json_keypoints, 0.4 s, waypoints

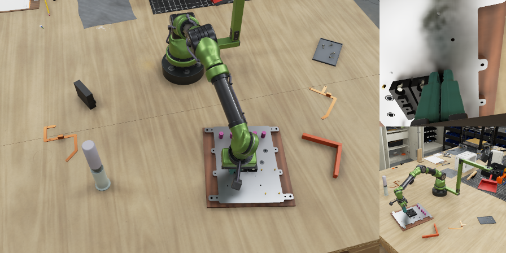R 514 40 50, -22 5 -98, -22 -97 0, 6. Camera 1047 -240 1033, -59 15 -79, 24 97 0
{"arm": {"points": [540.2, 34.3, 166.7, 517.3, 52.6, 49.6, 511.5, 27.3, 49.7]}}

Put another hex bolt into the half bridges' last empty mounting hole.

{"arm": {"points": [540.3, 34.3, 164.7, 516.7, 49.9, 47.6, 512.1, 29.9, 47.6]}}
